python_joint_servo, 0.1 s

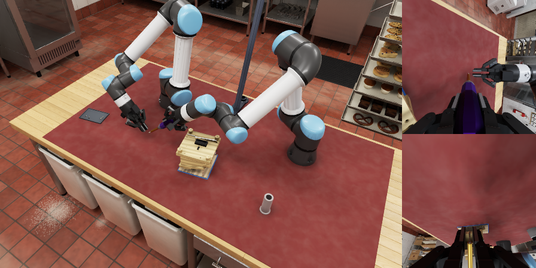R joints -33 -7 136 105 57 52, 421 -335 115, 0 64 -77, -100 2 2, 12. L joints 35 17 109 155 54 44, 419 -162 226, 0 -71 -70, 0 -70 71, 30. Camera 1221 484 1143, -62 -36 -70, -52 86 2
right.servo_j([-0.569, -0.131, 2.376, 1.828, 1.001, 0.906])
right.gripper.move(0.012)
left.servo_j([0.603, 0.291, 1.895, 2.709, 0.943, 0.776])
left.gripper.move(0.030)

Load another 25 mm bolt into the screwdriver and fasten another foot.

right.servo_j([-0.658, -0.141, 2.338, 1.784, 1.093, 0.967])
right.gripper.move(0.008)
left.servo_j([0.592, 0.197, 1.843, 2.506, 0.981, 0.735])
left.gripper.move(0.020)
